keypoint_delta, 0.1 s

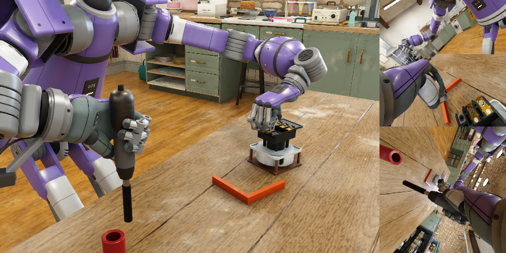R -43 223 488, 93 35 -10, 6 11 99, 0, tips 64 96 79, 21 34 79, 5 30 66, -11 29 67. L 184 366 909, -19 97 -18, 83 25 50, 0, tips 18 -41 105, 20 -54 107, 7 -45 63, -10 -44 56. Base. Camera 1254, 0 36 93, 100 0 0

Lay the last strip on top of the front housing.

R500499500499500501499500501t500499501i500500498m500502498r500502495 L530498532498497489501495486t500498499i500503498m500501501r500500500 B500500500
